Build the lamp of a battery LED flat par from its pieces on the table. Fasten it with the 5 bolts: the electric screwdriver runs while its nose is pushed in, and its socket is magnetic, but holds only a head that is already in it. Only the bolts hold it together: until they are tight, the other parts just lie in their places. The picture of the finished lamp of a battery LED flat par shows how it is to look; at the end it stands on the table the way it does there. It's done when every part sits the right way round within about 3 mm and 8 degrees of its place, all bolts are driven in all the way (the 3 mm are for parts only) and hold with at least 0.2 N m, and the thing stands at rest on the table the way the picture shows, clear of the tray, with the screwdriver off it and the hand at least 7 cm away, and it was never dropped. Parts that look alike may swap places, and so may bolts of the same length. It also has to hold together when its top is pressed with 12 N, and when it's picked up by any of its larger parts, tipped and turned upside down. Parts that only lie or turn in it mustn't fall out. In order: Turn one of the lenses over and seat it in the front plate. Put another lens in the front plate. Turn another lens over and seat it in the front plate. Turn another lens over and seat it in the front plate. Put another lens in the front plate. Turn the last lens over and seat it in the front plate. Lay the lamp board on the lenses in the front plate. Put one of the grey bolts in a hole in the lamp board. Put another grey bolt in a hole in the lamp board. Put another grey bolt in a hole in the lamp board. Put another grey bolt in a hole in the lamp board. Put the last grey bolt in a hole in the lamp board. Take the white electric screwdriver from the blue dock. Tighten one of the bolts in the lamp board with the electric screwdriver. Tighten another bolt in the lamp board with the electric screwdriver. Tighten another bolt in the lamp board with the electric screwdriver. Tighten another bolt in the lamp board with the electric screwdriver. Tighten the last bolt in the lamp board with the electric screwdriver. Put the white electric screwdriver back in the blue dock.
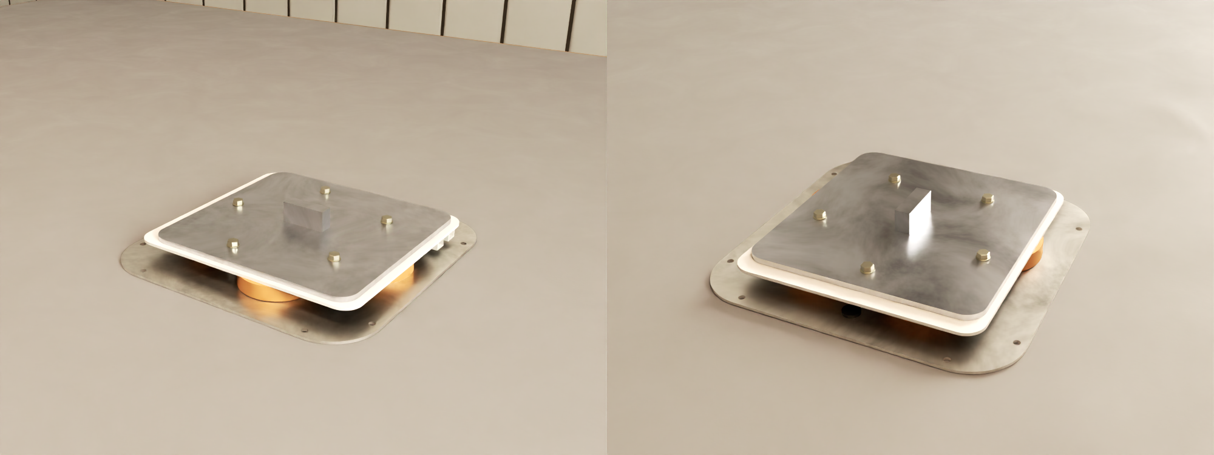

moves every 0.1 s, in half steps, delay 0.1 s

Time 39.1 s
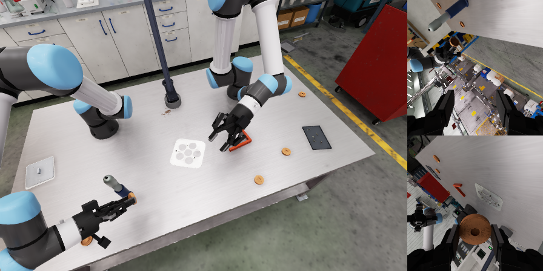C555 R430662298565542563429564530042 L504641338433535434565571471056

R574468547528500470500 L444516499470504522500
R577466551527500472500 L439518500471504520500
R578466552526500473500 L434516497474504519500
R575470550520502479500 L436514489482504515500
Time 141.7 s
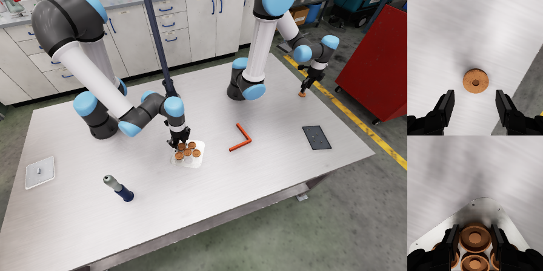C555 R461704380494600501572504569042 L648696469500600500578500563055

R501502498498500496500
R501502498496500495500
R500502500494500494500
R500502500495500497515
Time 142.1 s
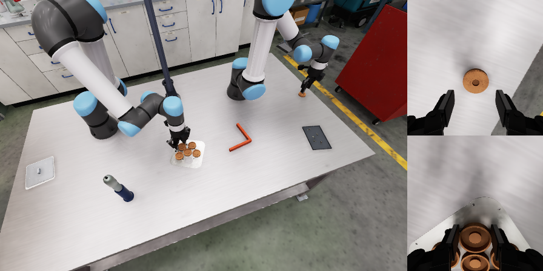C555 R461704380497600499572503569042 L648696469500600500578500563055

R500502500497500498513
hold
hold
hold
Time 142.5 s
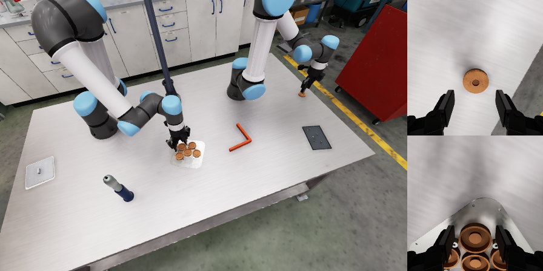C555 R461705380499600496572504569055 L648696469500600500578500563055

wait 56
L500502500
L499512502
L498522503
L498528503
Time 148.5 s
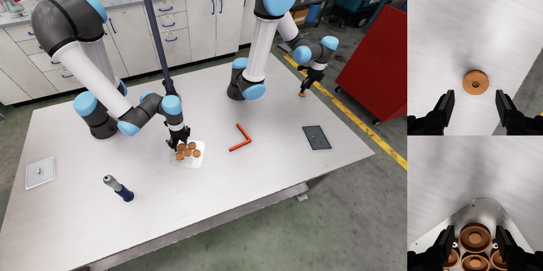C555 R461705380499600496572504569055 L648697470500600500578500562055

L500530504
L499526502
L500518500
L500510500
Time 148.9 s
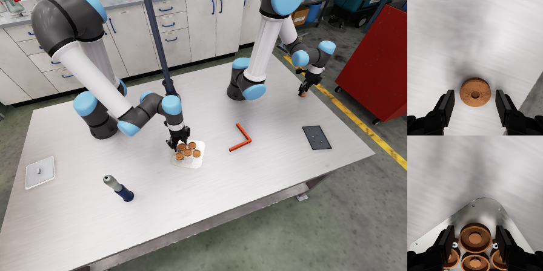C555 R461705380499600496572504569055 L648703470500600500578500562055

L499506502498500499475
hold
L500500500500500500500
hold
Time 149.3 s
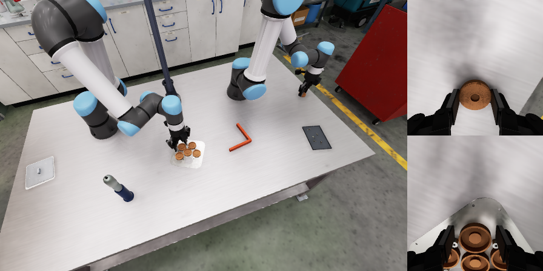C555 R461705380499600496572504569055 L648704470500600499578500562042

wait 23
R500494500 L500496500
R501478498 L498480499
R502458497 L494460494
R502442489499506497500 L482442480501500503500
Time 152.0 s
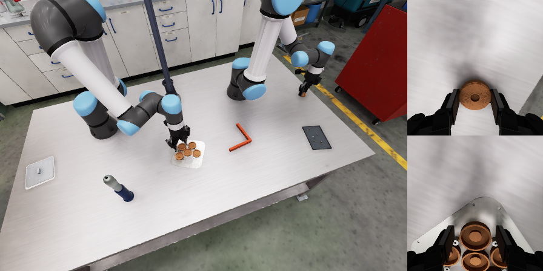C555 R461703380499600496572504569055 L648702470500600499578500562042

R502436485500512493500 L465434465501500505500
R503446483501520491500 L445440448502500508500
R504458482500526488500 L431452437502500513500
R503464483502528485500 L427456432501500517500
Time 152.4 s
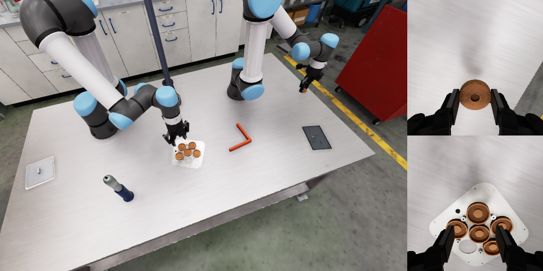C555 R462690377503600495578500562055 L640689463498600500578501563042

R503464483501530482500 L425456431501500522500
R503468483501532482500 L425456431501500526500
R502470485503532483500 L423456430501500529500
R502472485505530484500 L425458431501500529500
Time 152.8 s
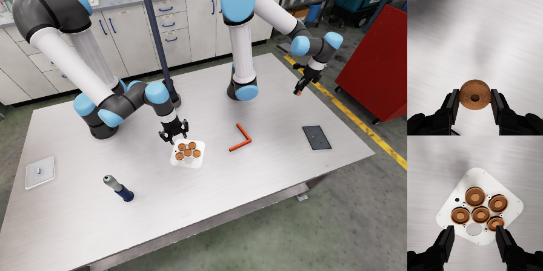C555 R463682373515599494590489543055 L624680448484599502577511563042

R502472485505530484500 L425458431501500529500
R501474487506530483500 L424456433501500529500
R504472486506530483500 L426454434501500529500
R502472485508530484500 L427456432501500529500
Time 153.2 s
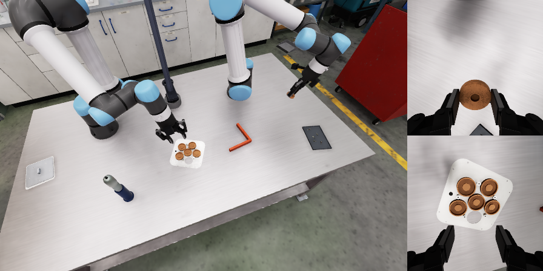C555 R463676370526596494595475520055 L607670433466594504574524563042

R502472485509530482500 L427456432503498530500
R502474485509530482500 L427456432503498530500
R503474488510528483500 L427458432501500529500
R503474488513528482500 L425458431501500529500
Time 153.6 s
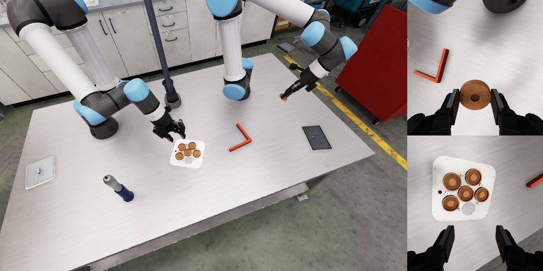C555 R464670367537592492593462496055 L592660418448585506568536564042

R504472486511528481500 L426456429501498529500
R502472485513528482500 L428456430503498530500
R502472485513526482500 L427456432503498530500
R503472488514526481500 L427456432501498529500
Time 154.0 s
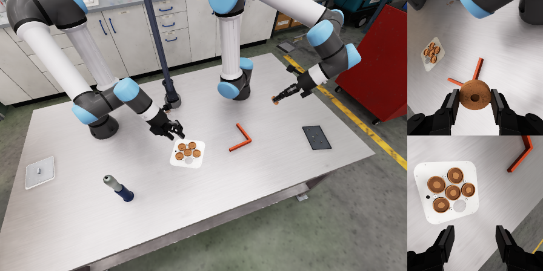C555 R464664364548587492583452473055 L575650403433574508560547565042

R503472488516526482500 L428456433501498529500
R504472486516526482500 L428456430503498530500
R502472485516526482500 L426454429503500530500
R501472487519524481500 L428454430501500529500
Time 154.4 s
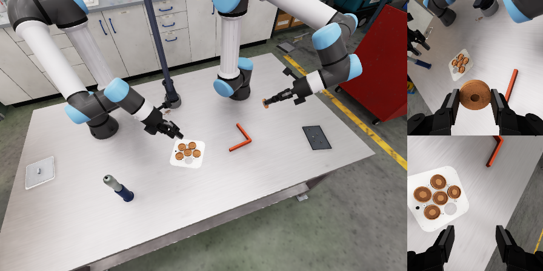C555 R465657361558581491568446451055 L560641388420559509549557566042

R502472485519524481500 L425454431503498530500
R504472486519522481500 L425456431503498530500
R504474486520522482500 L426456429503498530500
R502472485521522480500 L426456429503498530500
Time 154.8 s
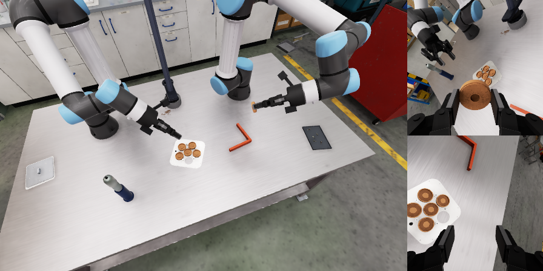C555 R465651358567573490550445433055 L543630373410542511538564567042

R501472487521522480500 L428456430503498530500
R502472485521522480500 L428456430503498530500
R504472486521520480500 L429456431504498528500
R504472486523518481500 L429454431502498527500
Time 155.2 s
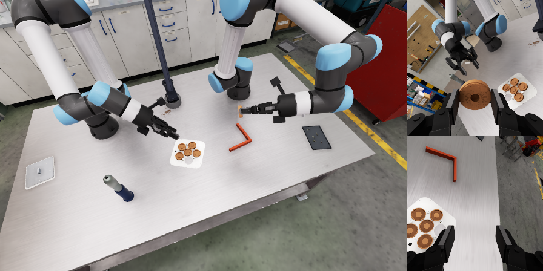C555 R466645355575565489530452417055 L527620358404524511525569568042

R503470488524518480500 L430456430503498525500
R502470485524518480500 L427458428503498523500
R502472485524516480500 L428460430502498520500
R502474485526516481500 L430464439502498515500
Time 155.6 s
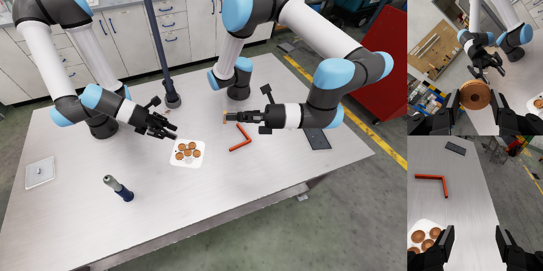C555 R466638352583555489511465407055 L512610343401508511514571570042

R502472485526516481500 L433472452503498511500
R501470487526514481500 L438484472500498507500
R501472487527512479500 L446494486
R503472488527512479500 L456498495
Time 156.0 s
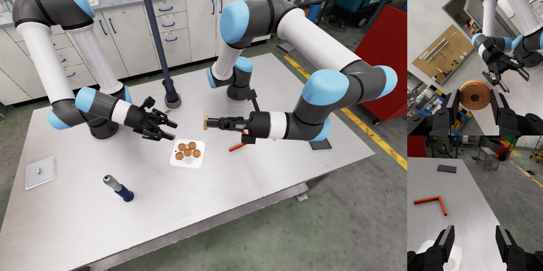C555 R467632348588545489495484401055 L497603333401501511509571570042

R503472488527512479500 L469500500
R503472488527512479500 L485502502
R502474485529510480500
R502472485529508480500 L501500498
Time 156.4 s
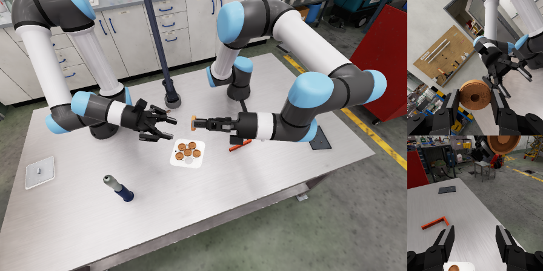C555 R467626346593534488485506401055 L490603333401500510508571570042

R502472485529508480500
R502472485529508480500
R502470485527506479500
R502470485528506477500
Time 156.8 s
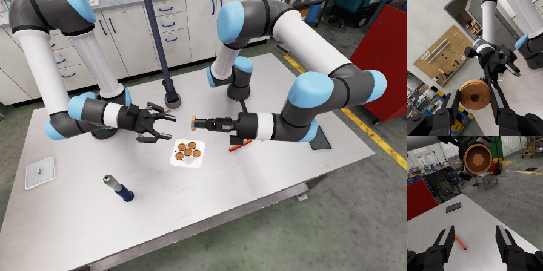C555 R468620343597523488481531407055 L491603333401500510508571570042

R502470485530504478500
R503466483529502480500
R503464480529502480500
R503462480528502482500
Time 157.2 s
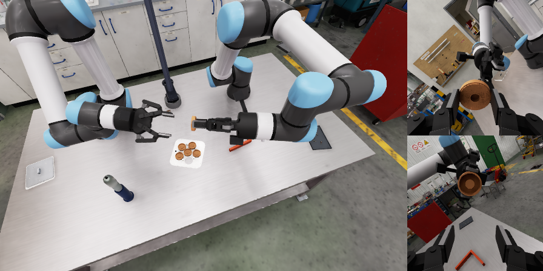C555 R468613339599511488484553417055 L490603333401500510508571570042

R508460479525500482500
R521460477516500486500
R530466478510500492500
R534480486506500494500
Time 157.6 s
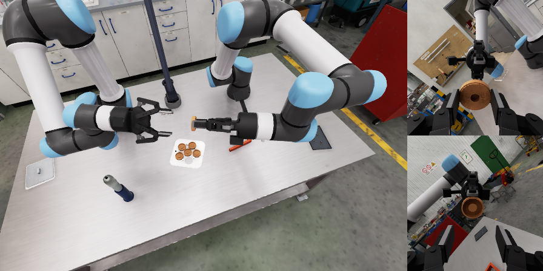C555 R470604335599502488490568428055 L490603333401500510508571570042

R530492493
R516500496
hold
hold
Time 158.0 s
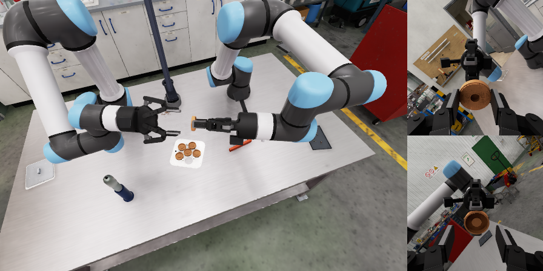C555 R476601333599500488492571430055 L490603333401500510508571570042

hold
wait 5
R504498500
R516498496
R527500493
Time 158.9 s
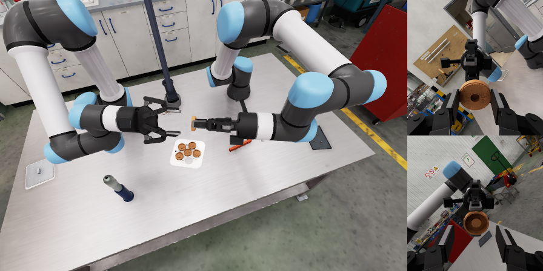C555 R477601333599499488492571430055 L491603333401500510508571570042

R532502494
R529500494
R525500497
R518500497
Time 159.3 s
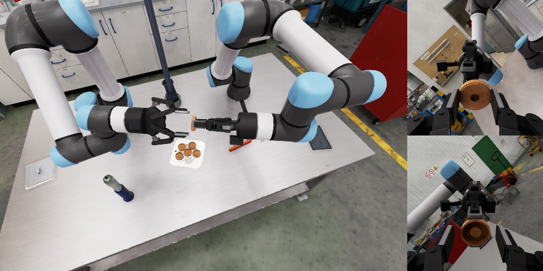C555 R483601332599500489492571430055 L490603333401500510508571570042

R510500499
R504500500500500500475
hold
hold
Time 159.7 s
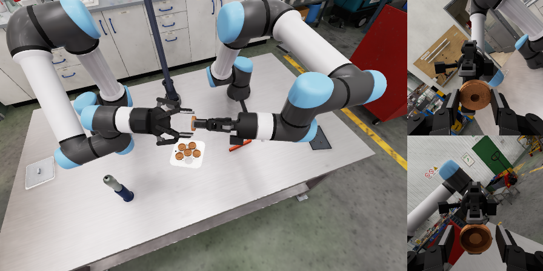C555 R486601331599500488492571430054 L491603333401500510508571570042

hold
hold
hold
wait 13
L498500499500500500515
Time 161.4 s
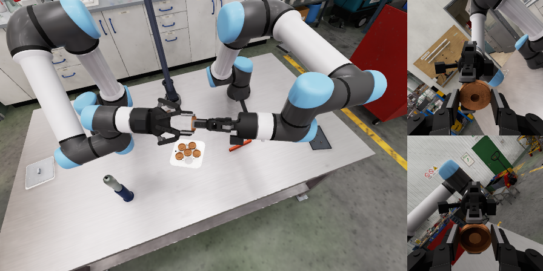C555 R486601331599500488492571430042 L491603333401500510507571570042

L498500499500500500513
hold
hold
hold
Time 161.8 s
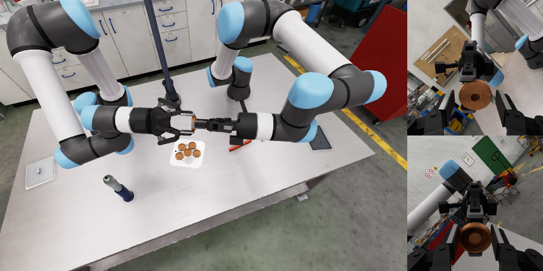C555 R486601331599500488492571430042 L490603332401500510507571570056

hold
L502500501
L516500500
L534500497
L558502493
L576504495500500500460
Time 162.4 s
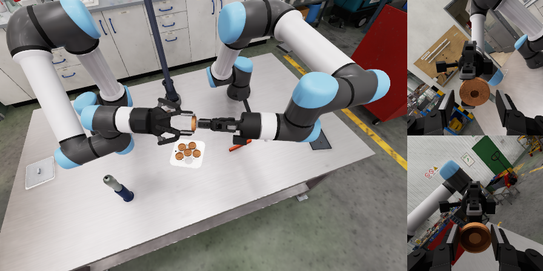C555 R486601331599500488492571430042 L494603332401500510507571570056

L590516503498500499460
R500502500 L595528513494502494460
R500516504501500503500 L591538523487502487500
R497534510503500507500 L585544530482502480500
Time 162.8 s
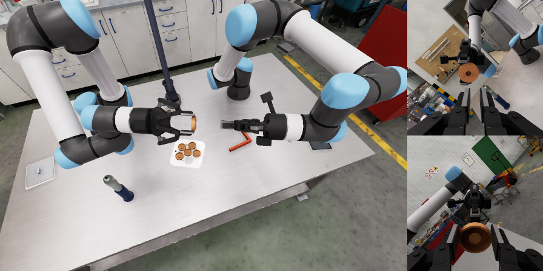C555 R486601331599500488492571430042 L513607333401502510509572569012

R494552513507502516500 L579546532478502475500
R493564515511502525500 L573544530476504474500
R492568516513502529500 L569542528477506472500
R492566516515504533500 L568542527475506471500
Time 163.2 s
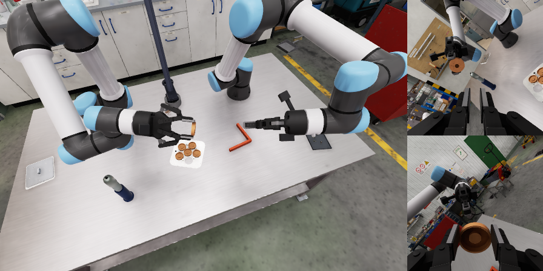C555 R485612334599510488484572433042 L531616340402519510521580557013

R491562518516504535500 L568542527475508471500
R491562518515504537500 L568540527475508471500
R491560518513506536500 L569540528477508472500
R490560520513508536500 L568540530477510472500
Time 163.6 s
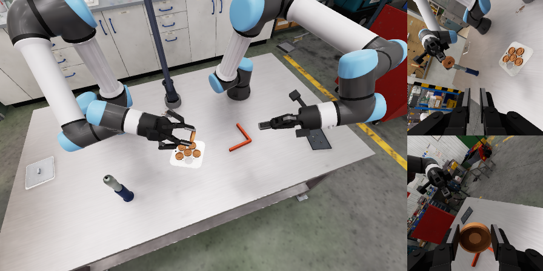C555 R483626337593535489466573441042 L546626346408539510539582541013

R489560519513508536500 L569542528478512470500
R490560517511508535500 L569540528478512470500
R491560518513508533500 L569540528478514470500
R491560515513510533500 L569538528480514471500
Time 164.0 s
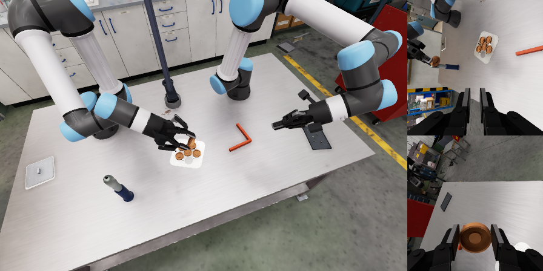C555 R481640341581558489445567451042 L561635352419558508558578524013

R491560515511510535500 L571538529480516471500
R491560515511510535500 L571540529481516470500
R491560515510510534500 L569540528483516471500
R492560516510512534500 L569542528483518471500
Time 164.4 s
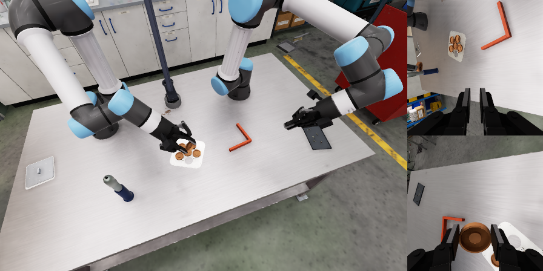C555 R479654344563577490426555461042 L577643359433574507574567506013

R491558518508512533500 L571542526484518472500
R491560518507510535500 L571542526485518470500
R490560517507512535500 L571540526485520470500
R490560517507512535500 L569538528485522470500
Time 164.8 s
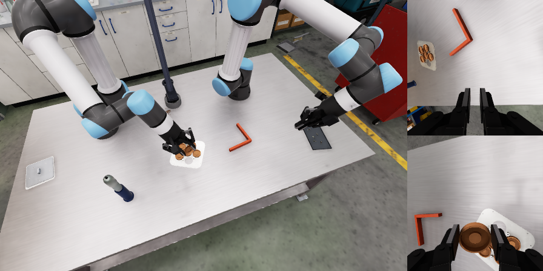C555 R477667348541591491412537471042 L592653365450586505585551488013

R490558517506512532500 L569540528488520469500
R490558517505512531500 L571538526490520470500
R491566518505512531500 L571538526490520470500
R491572518504510528500 L572538527491522469500
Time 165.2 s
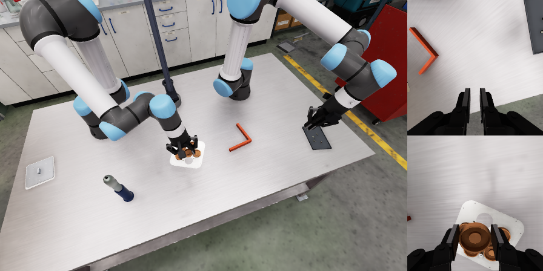C555 R475680352516598493403515481042 L608661371469595503591531471013

R493570515501506517500 L572540527493522470500
R494564510499502509500 L577542528493520473500
R497550505 L580546530496518476500
R499534502 L577548531496514479500
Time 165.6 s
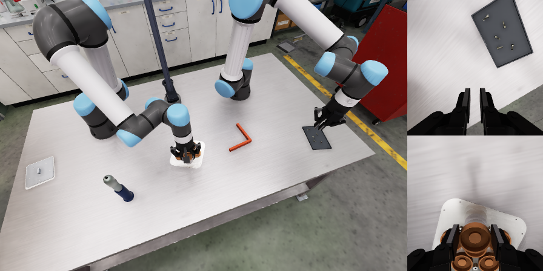C555 R473696355501600494401500486042 L624670378489599501589510456013

R500520500 L559550522498508485500
L537550513
L519546507500502496500
L506536501
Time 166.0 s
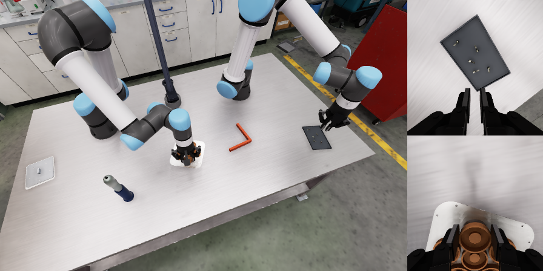C555 R473701355501600494401500486042 L637681383499600500587501450013

L500520500
hold
L500500500
hold
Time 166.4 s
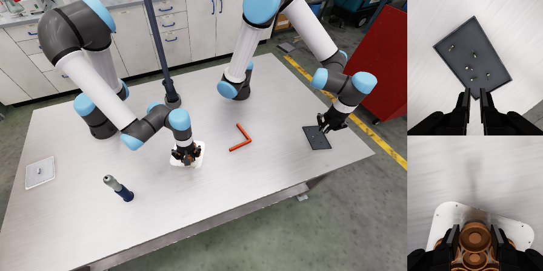C555 R473700355501600494401500486042 L638686383500600500586500449013

L500500500
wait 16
R501508503
R501514503497502501500
R501516503
R500512500
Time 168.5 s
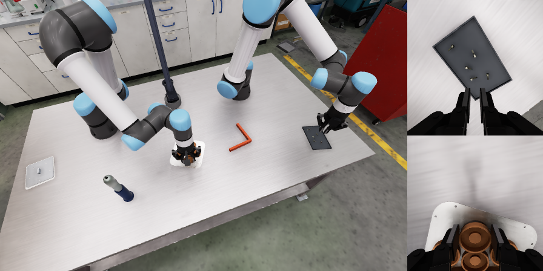C555 R473702355500600493401499487042 L638686383500600500586500449013

R500508500
R500504500
hold
R501502503
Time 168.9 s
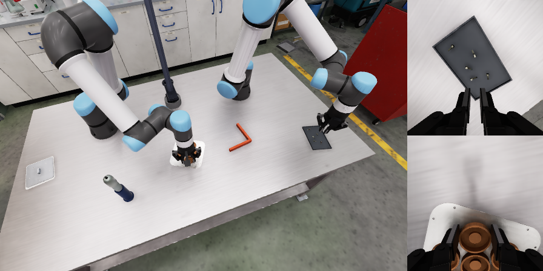C555 R473704356501600492401500487042 L638686383500600500586500449013

hold
R500500504503500499500
R500502504506500501500
R499502502508500502500
R500502500507500500500
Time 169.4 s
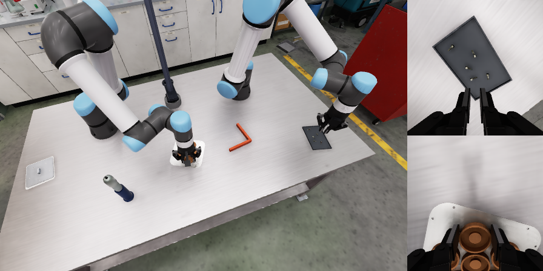C555 R473704356500600495401499487042 L638686383500600500586500449013

R500502500507500500514
R500502500504500500513
hold
hold
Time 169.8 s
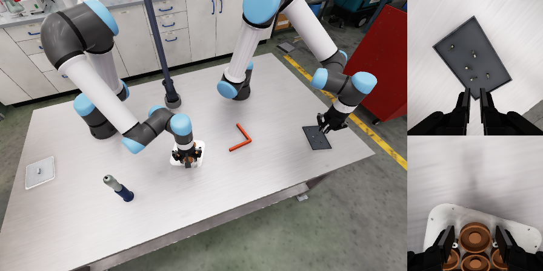C555 R473705356500600499401500487055 L638686383500600500586500449013

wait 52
R500494500
R497478501
R488464500500500500471
R469458497
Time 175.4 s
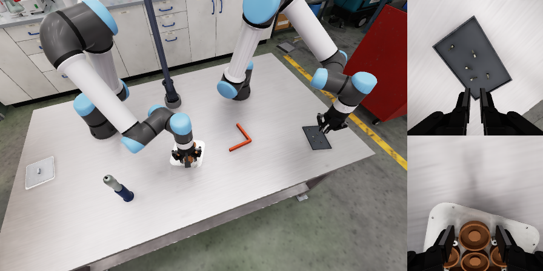C555 R473703356500600499401500487055 L638686383500600500586500449013

R443464498500498500500
R419476498
R404488496502496501500
R395494495501496503500
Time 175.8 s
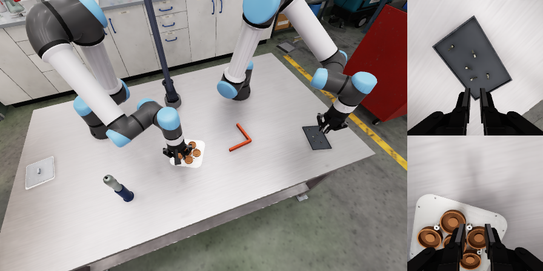C555 R461695356500600499401500486026 L638686383500600500586500449013

R393496496501496503500
R395496495501494503500
R395496495501494503500
R395494495501494503500
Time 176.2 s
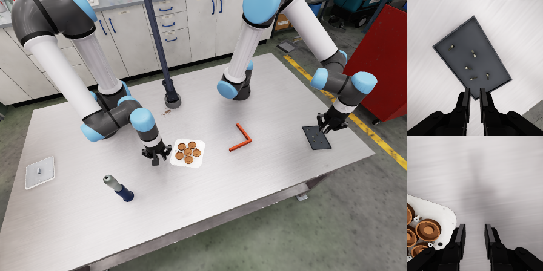C555 R438694354500600499402500482026 L638686383500600500586500449013

R395494495501494503500
R395494495501494503500
R395494495501494503500
R393494496501494503500
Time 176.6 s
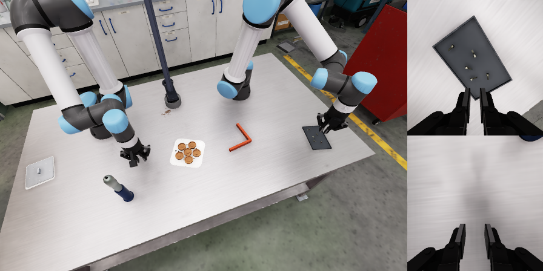C555 R415693353500600500403500477026 L638686383500600500586500449013

R392494497501494503500
R393494496
R394494494500496504500
R393494496500494504500
